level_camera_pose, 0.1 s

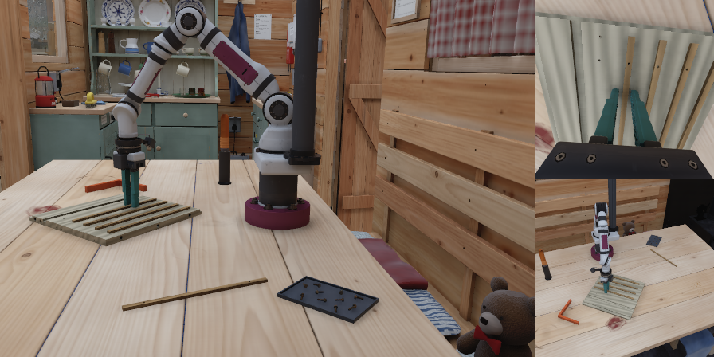R -359 360 1274, 1 100 0, 83 -1 -56, 19. Camera 1149, 1 22 98, 100 -2 0
R410590568501600500583499444019

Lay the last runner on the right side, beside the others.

R410589568
